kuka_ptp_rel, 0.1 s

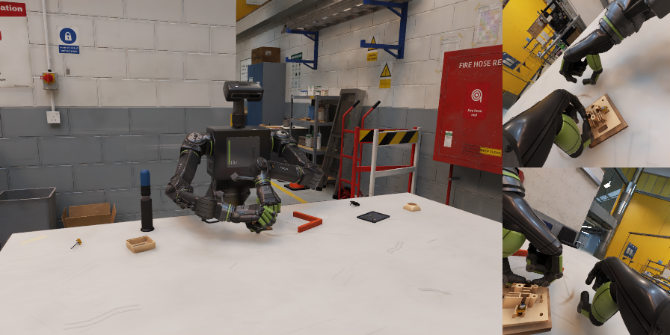R joints 58 24 -39 51 117 -60 -61, 644 -92 31, 9 66 -74, 47 63 62, 5, tips 18 32 107, 18 62 108, 6 43 74, -10 40 66, -22 39 60. L joints 69 5 -72 89 27 -91 66, 544 -64 12, 10 3 -99, -99 8 -10, 0, tips 18 -37 106, 19 -57 108, 7 -44 66, -10 -41 60, -22 -41 54. Torso joints 243. Base. Camera 1724 -554 468, -92 34 -19, 34 94 1

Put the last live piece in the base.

L: GRIP(4.2)
L: SET_index({index_x 0.0, index_y -1.2, index_z 0.1})
